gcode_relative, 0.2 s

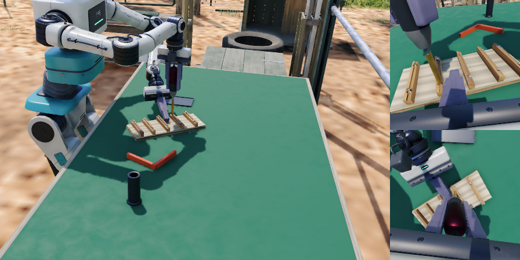R 470 -43 927, 0 1 -100, 99 -11 0, 33. L 450 -72 791, 41 -79 -45, -89 -45 0, 0. Base. Camera 729 -1654 1598, -9 88 -47, 99 13 6

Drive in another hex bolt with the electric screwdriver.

T1 G91 G1 X0.7 Y0.1 Z-1.3 A0.0 B0.0 C0.0 S0.3
